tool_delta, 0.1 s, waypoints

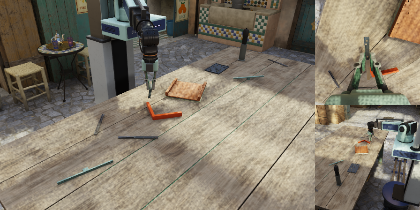R -34 526 1102, 0 100 0, 100 0 -5, 11. Base. Camera 610, 0 50 87, 100 0 0

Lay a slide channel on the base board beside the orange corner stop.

R560560499499500523489 B500499500
